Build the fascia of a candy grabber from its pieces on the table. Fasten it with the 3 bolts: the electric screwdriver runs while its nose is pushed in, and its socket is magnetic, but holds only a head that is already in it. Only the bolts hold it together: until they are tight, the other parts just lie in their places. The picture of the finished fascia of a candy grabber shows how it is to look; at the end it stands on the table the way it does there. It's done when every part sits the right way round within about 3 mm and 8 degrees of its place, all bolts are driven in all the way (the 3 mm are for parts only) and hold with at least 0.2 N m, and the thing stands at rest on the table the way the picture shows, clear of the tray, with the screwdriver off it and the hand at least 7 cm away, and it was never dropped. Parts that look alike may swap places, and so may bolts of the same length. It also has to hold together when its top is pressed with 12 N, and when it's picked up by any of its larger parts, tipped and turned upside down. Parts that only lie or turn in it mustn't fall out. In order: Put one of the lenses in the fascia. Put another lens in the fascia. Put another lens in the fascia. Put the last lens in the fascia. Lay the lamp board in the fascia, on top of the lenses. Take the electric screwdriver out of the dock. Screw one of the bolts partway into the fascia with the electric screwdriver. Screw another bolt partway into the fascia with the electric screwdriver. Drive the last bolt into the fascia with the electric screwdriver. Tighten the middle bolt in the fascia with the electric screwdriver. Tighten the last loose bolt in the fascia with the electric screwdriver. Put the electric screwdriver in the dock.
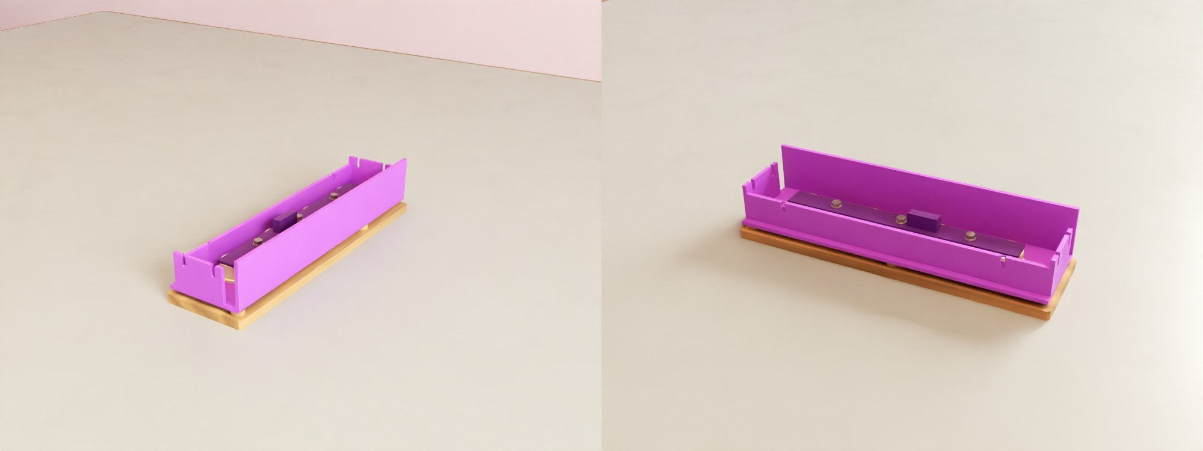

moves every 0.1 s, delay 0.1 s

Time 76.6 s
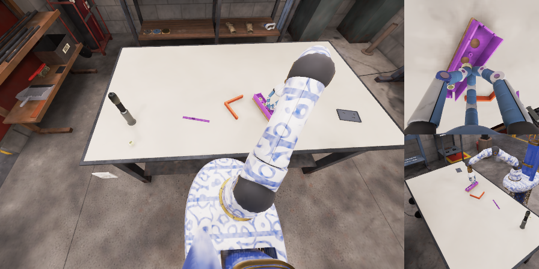C561 R595659383479597492409477466000t500492646i507504647m493504646e567562328

R498513499501500497500t500507496
R498509499501500497500
R499505500
R500503500
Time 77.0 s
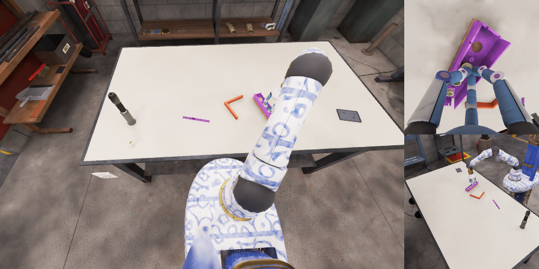C561 R595664383483598494408481465000t500492646i507504647m493504646e566562329

R501502501
R502501501500500499500
R502501500501500499500
R501501500501500499500
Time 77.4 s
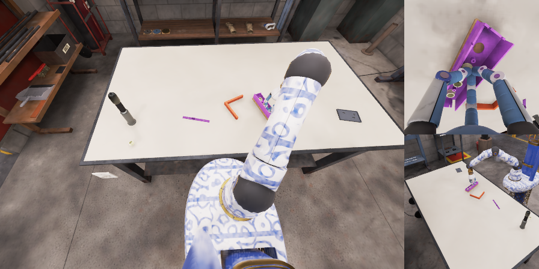C561 R595665383483598494408482465000t500492646i507504647m493504646e566562330

R501501500501500498500
R500501500501500497500
R500501500501500497500
R500501500501500497500
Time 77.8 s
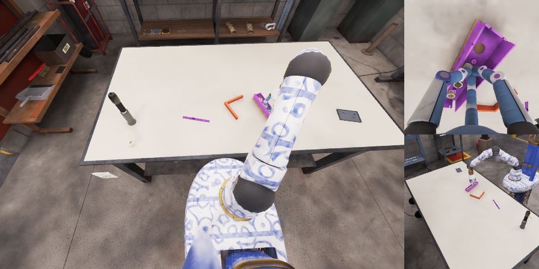C561 R595666383486599495407486465000t500492646i507504647m493504646e565561329

R500501500
Rt500506497
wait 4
Rt500504498i498496498m503497498
Rt500501500i499499500m501499500
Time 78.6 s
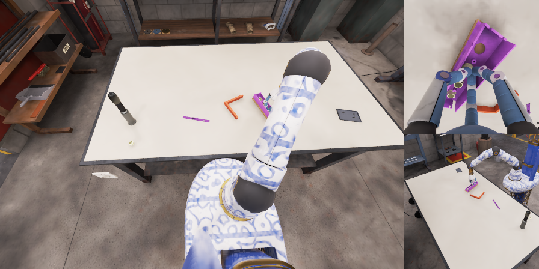C561 R595666383488599496407487465000t500492646i507504647m492504647e564560329

Rt500499500i501500500m499500500
Rt500498500i501501500m498501500
Rt500498500i502501500m498501500
Rt500498500i502501500m498501500
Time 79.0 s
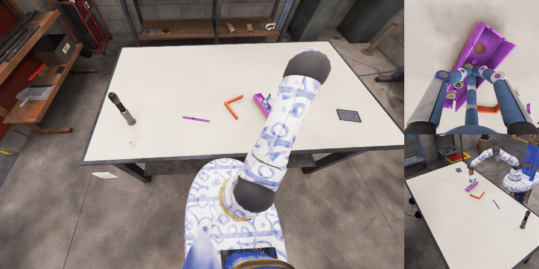C561 R596666383488599496407488465002t500491646i507505647m492505647e564560329

Rm498501500
Rt500498500i503501500
Rt500496500i505502500m495502500
R499500500t500495501m495503501
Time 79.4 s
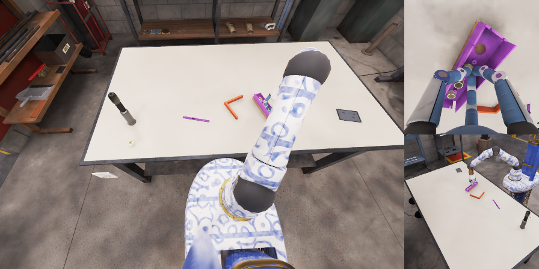C561 R596666383488599496407488465003t500490645i509505646m491505646e564560329

R499499500t500495501i505503501m494503501
R500497500t500494502m495504502
R500496500i503504502
R501495500m498504502
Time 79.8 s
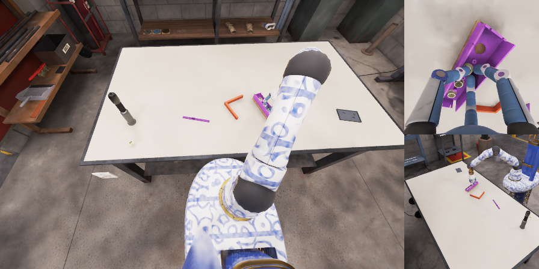C561 R596665383488599496407488465011t500488645i512506646m486505646e564560329

R501493501i500502500m500503500
R501489501t500502499i495498497m506498497
R501485500t500506498i492495496m508495496
R500482500
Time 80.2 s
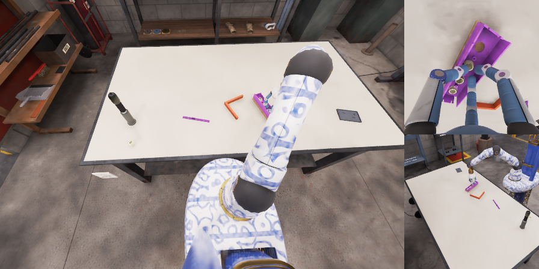C561 R596661383488599496407488465011t500486646i511507646m488507646e564559328

R499481501m504498498
R498483501t500496502i505503503m496503503
R499486501t500496502
hold
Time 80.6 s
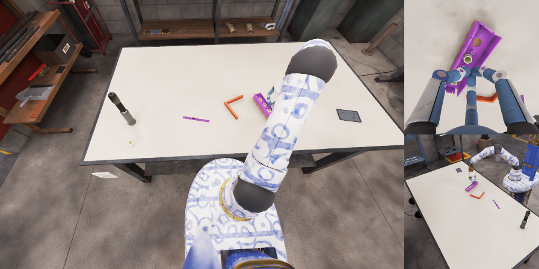C561 R595653384488599496407488465008t500487646i510506646m490506646e563555326

Rm498501501
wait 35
Ri499499500m501499500
R497496499t500505500i495497500m505497500
R491491497
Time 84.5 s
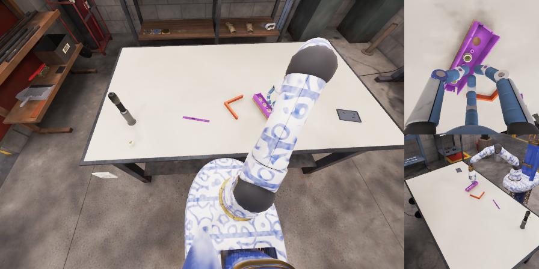C561 R595653384488599496407488465011t500486646i512507647m488507647e563555325

R480490494t500505500i495497500m505497500
R467495490500500499500t500505500i495497500m505497500
R457499487500500498500t500505500i496498500m504498500
R453500485t500503499i495498498m505498498
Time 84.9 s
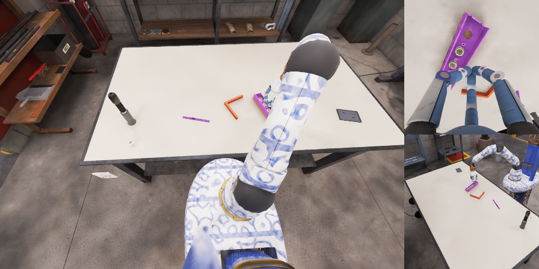C561 R587650381489599496407488465001t500491647i507504647m493504647e558550322

R451500485500500499500t500507496i490494494m510494494e472482485
R451501485500500499500t500508496i490494494m510494494
R450501485500500499500i490494494
R450500485500500499500t500507497
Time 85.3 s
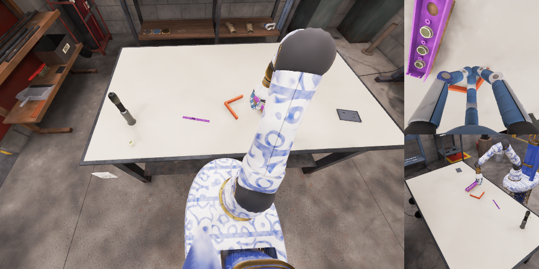C561 R564651374492600497407491465000t500493647i506504648m494504648e544540314

R449499485501500499500
R449499484500500499500
R450499484500500499500
R451499485500500499500
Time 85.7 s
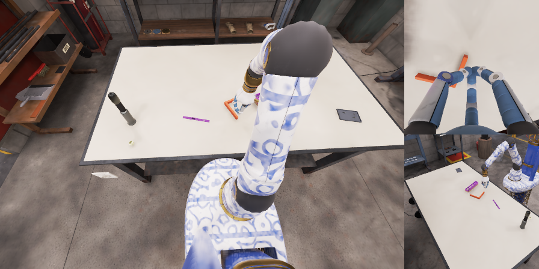C561 R545651369494600498407493465000t500493647i506504648m494504648e538536308

R451499486500500499500
R451499487500500499500
R452499486500500499500
R451498486500500499500
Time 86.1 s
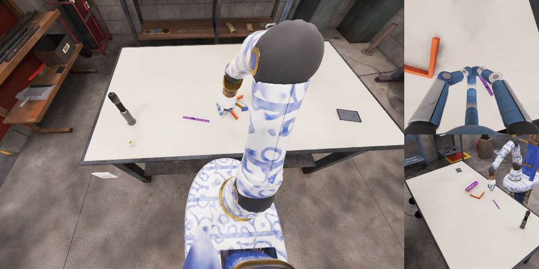C561 R524650363496600499406496465000t500493647i506504648m494504648e530534303

R451498485500500499500
R451499485500500499500
R450499485501500499500e480500493
R449500485
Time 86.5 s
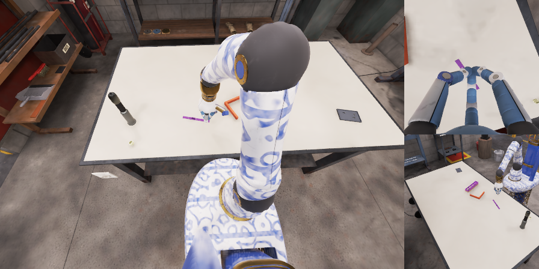C561 R504650357498600500406498465000t500493647i506504648m494504648e523533299

R449501484500500499500
R451501484500499499500
R452500485501499499500
R453500485
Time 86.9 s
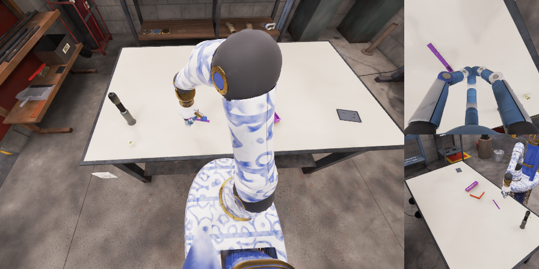C561 R482650350500600501406500465000t500493647i506504648m494504648e514534298

R452500485500500499500
R450500485500500499500
R450500484501500499500
R451500484501500499500e473512495
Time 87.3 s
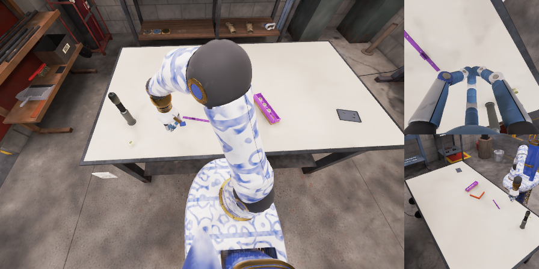C561 R462650344502600501406503465000t500493647i506504648m494504648e505537297

R451500484
R451500484500500499500
R452499485501500499500
R451500484
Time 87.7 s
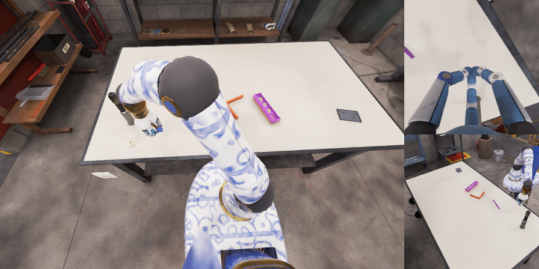C561 R438650337505600502407505465000t500493647i506504648m494504648e490545296

R450500484501500500500
R450501485501500499500
R451501490
R454501497500500499500
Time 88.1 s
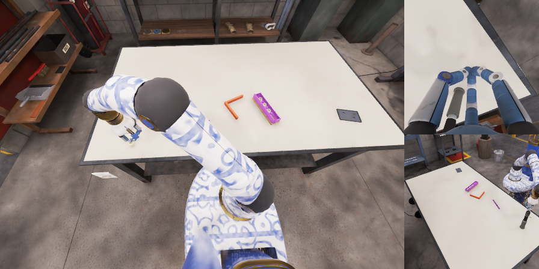C561 R420650331507600503407507465000t500493647i506504648m494504648e481553295

R462505505
R473513511501500500500
R484517510
R492519507
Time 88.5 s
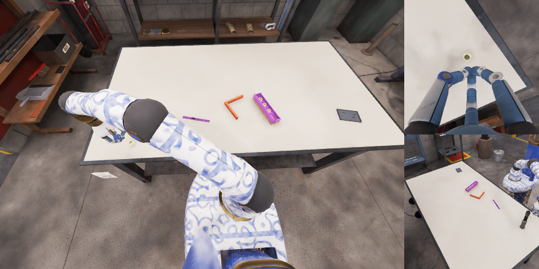C561 R403653333509600503407509465000t500493647i506504648m494504648e468571298

R497514504
hold
R500501500
hold
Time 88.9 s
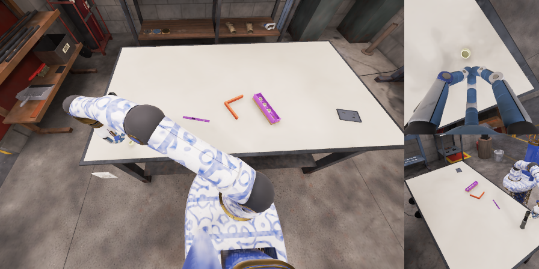C561 R401658334508600504407509465000t500493647i506504648m494504648e467573299

hold
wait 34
R502502500i491495495
R504507499t500503498i495497497m505497497
R507511498t500497499i501501498m499501498
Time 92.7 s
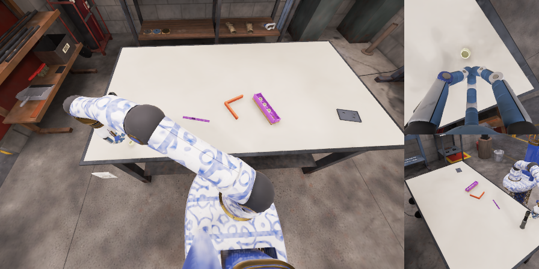C561 R401658334508600504407509465000t500493647i506504648m494504648e467573299

R511514497t500495499i504502499m496502499
R511514498t500496500
R508511498
R504509499e498501497
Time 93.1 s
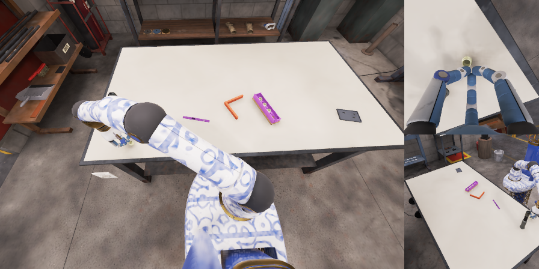C561 R405664333508600504407509465005t500489646i509505646m491505646e468571299

R501507499
R500506499
R500506500
R501505500
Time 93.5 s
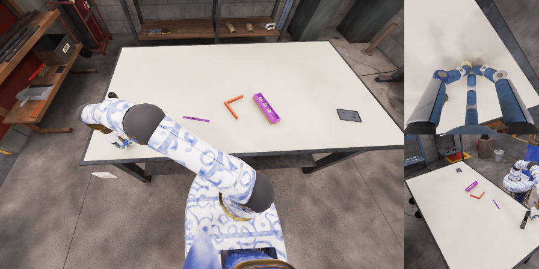C561 R406667333508600504407509465007t500488647i510506647m490506647e468571298

R502503500
R502502500
Rt500499500
Rt500501500i499499500m501499500
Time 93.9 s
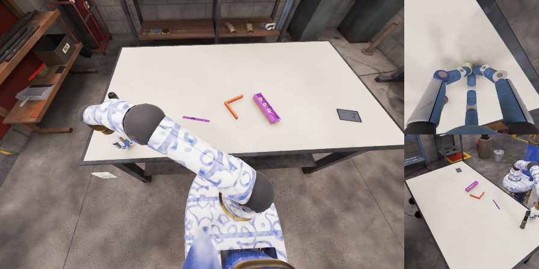C561 R406668333508600504407509465006t500490646i510506647m490506647e468571298

Rt500504501i496497500m504498500
hold
R500501500t500504501i495497500m505497500
Rt500502499i497498498m503498498
Rt500504497i493496495m507495495
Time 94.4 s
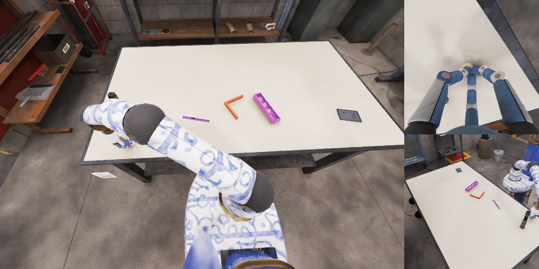C561 R406668333508600504407509465002t500492648i508505648m492505648e468571298

Rt500505496i492495494m508495494
Rm507496495
Ri494495496m506496496
Rm505496497
hold
Rm505495497
hold
Ri495495497
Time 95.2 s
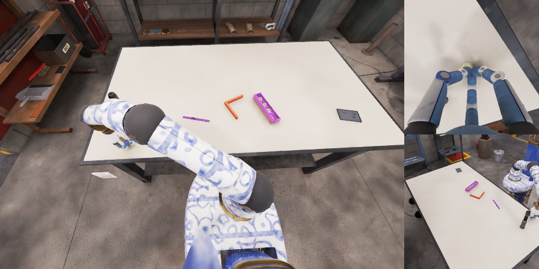C561 R406668333508600504407509465000t500492646i507504646m493505646e468571298

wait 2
R502496500
R503488501
R505476502
R508467503
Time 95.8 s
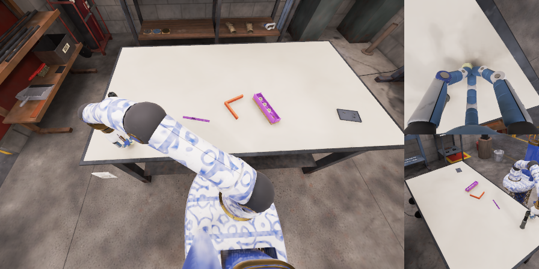C561 R407665333508600504407509465000t500492646i507504646m493504646e469570298

R520469505
R534477508499500501500
R544486510499500502500
R549494510499500502500i495495497m504495497
